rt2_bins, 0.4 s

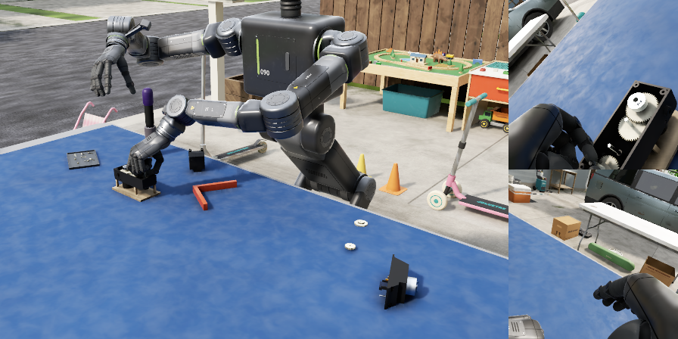R 482 -242 1051, 9 41 -91, 94 26 21, 96, tips 15 -12 123, 21 106 124, 4 106 125, -13 107 122, -28 104 102. L 500 -138 820, 6 -4 -100, -89 44 -7, 0, tips 18 -36 106, 19 -54 108, 6 -44 66, -10 -42 59, -21 -40 53. Base. Camera 1367 1030 1423, -70 -61 -38, -66 75 0

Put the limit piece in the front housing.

0 128 128 128 128 128 128 0 128 128 128 128 128 128 128 128 128 128 128 128 128 128 128 128 128 128 128 128 128 241 128 131 129 128 124 128 128 128 129 128 128 129 128 128 129 128 128 128
